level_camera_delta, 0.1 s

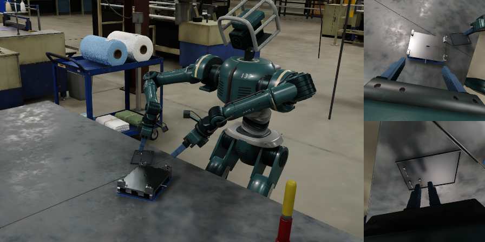R -171 770 1716, -26 96 -1, 2 -1 -100, 18. L 14 608 1350, -61 74 27, 40 0 92, 90. Base. Camera 816, 1 34 94, 100 -3 0

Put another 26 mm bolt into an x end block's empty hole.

R498508510501504500497 L500500500
